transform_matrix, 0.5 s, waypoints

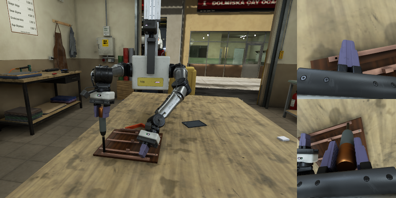R 750 -214 975, 16 -4 -99, -27 -96 -1, 30. L 779 -30 802, 71 -35 -61, -45 -89 0, 0. Base. Camera 1464 -5 1235, -97 -1 -25, -1 100 2
right matrix: 0.949 -0.274 0.156 0.750 -0.272 -0.962 -0.039 -0.214 0.160 -0.005 -0.987 0.975; gripper: 0.030
left matrix: 0.547 -0.447 0.707 0.779 -0.276 -0.894 -0.352 -0.030 0.790 -0.002 -0.613 0.802; gripper: 0.000
base: 0.000 0.000 0.000

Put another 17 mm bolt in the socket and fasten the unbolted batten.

right matrix: 0.948 -0.276 0.157 0.749 -0.273 -0.961 -0.041 -0.214 0.162 -0.004 -0.987 0.970; gripper: 0.000
left matrix: 0.549 -0.447 0.706 0.778 -0.276 -0.894 -0.352 -0.030 0.789 -0.002 -0.615 0.800
